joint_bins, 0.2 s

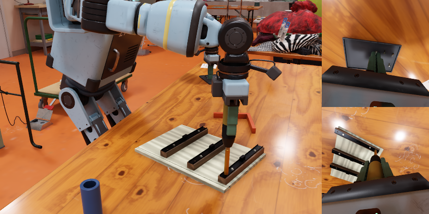R joints 113 47 -101 59 -84 81 -11, 605 -447 159, 1 0 -100, 37 -93 0, 32. L joints 59 84 -70 121 -113 64 -106, 319 419 15, 0 -1 -100, -53 85 0, 2. Torso joints 439. Base. Camera 731 -1110 471, -38 85 -37, 91 41 -2

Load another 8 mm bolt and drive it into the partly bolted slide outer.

128 128 128 128 128 128 128 0 128 128 128 128 128 128 128 1 128 128 128 128
